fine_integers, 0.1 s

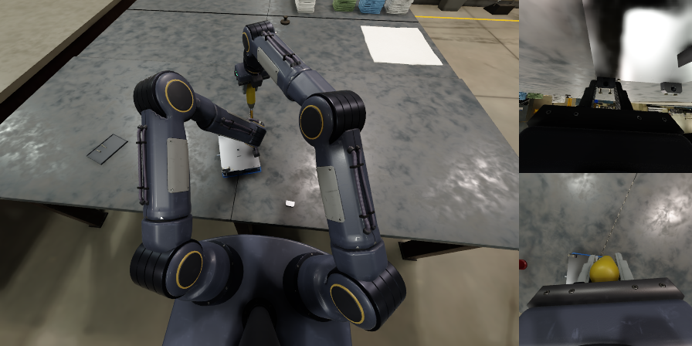R 667 111 239, 35 20 -91, 49 -87 0, 34. L 644 124 57, 73 22 -64, -29 96 0, 32. Base. Camera 41 8 692, 51 5 -86, 11 -99 0
66653,11142,23929,-28807,-7453,-6101,3419,64389,12369,5681,-3308,22470,1598,3153,0,0,0

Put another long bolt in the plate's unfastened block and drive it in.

65642,11987,23311,-28782,-7463,-6073,37,64406,12412,5594,-3305,22469,1608,2019,2,4,1
